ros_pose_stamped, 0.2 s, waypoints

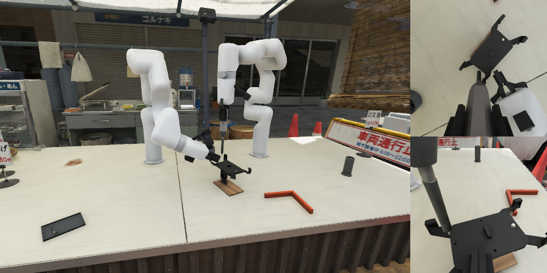R 402 -50 146, 0 90 -44, 100 1 0, 0. L 362 -1 327, 0 -1 -100, 86 -52 1, 30. Camera 1206 -245 491, -94 18 -29, 18 98 2
right_pose: {position: {x: 0.4021, y: -0.0497, z: 0.1458}, orientation: {x: -0.598, y: -0.601, z: -0.374, w: 0.376}}
right_gripper: {position: 0.0000}
left_pose: {position: {x: 0.3621, y: -0.0010, z: 0.3272}, orientation: {x: 0.871, y: 0.491, z: -0.003, w: 0.005}}
left_gripper: {position: 0.0301}

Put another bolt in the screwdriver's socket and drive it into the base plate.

right_pose: {position: {x: 0.4023, y: -0.0405, z: 0.1378}, orientation: {x: -0.598, y: -0.601, z: -0.374, w: 0.375}}
left_pose: {position: {x: 0.3603, y: -0.0025, z: 0.3172}, orientation: {x: 0.870, y: 0.494, z: -0.003, w: 0.003}}
left_gripper: {position: 0.0000}
